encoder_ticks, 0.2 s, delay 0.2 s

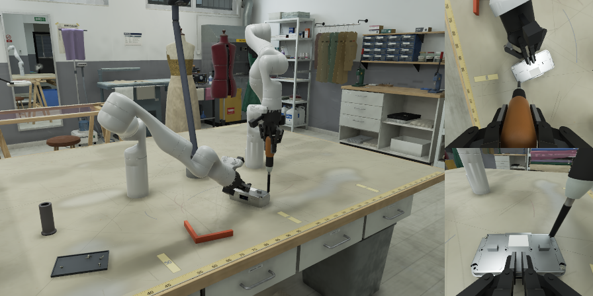R joints -26 72 -58 110 -1 25 101, 400 -20 67, -24 79 -57, 96 29 0, 8. L joints 43 26 14 87 -6 69 -111, 450 66 239, 0 0 -100, -99 13 0, 36. Camera 1424 -866 599, -78 56 -27, 58 81 0
1747,2869,1389,3304,2041,2334,3195,8,2538,2338,2203,3038,1978,2828,788,36

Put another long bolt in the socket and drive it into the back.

1750,2880,1396,3302,2045,2328,3199,9,2538,2342,2202,3048,1976,2815,789,20
